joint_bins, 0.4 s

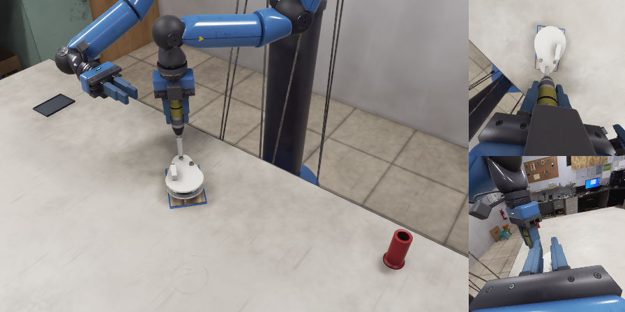R joints 13 24 43 79 -99 65, 527 -93 247, 0 99 -11, 100 0 0, 19. L joints -27 13 86 1 -99 73, 470 11 195, 0 -1 -100, 71 -71 0, 33. Torso joints 845. Base. Camera 1096 659 818, -61 -46 -65, -60 80 0

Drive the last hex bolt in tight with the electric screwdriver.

128 128 128 128 128 128 53 128 128 127 128 130 128 0 128 128 128 128
